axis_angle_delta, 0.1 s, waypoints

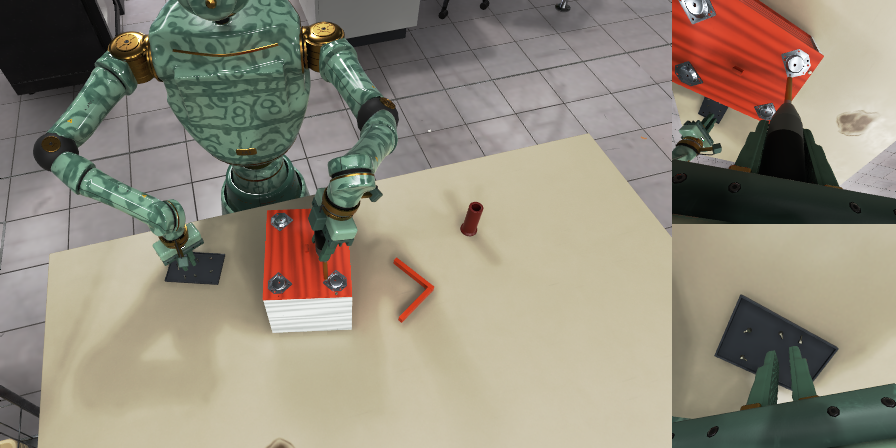R 477 -157 55, 0 0 -100, 56 -83 0, 14. L 642 202 348, 7 -29 -95, 97 26 -1, 36. Base. Camera 1204 206 1219, -58 3 -82, 7 100 -2

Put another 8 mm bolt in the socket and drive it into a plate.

right position: 0.1 0.1 -0.7; rotation: 0.00 0.12 0.99 0.8; gripper: 1.0
left position: 0.0 0.0 -0.2; rotation: -0.08 -0.98 0.20 0.3; gripper: 2.6
base: 0.0 0.0 -0.1
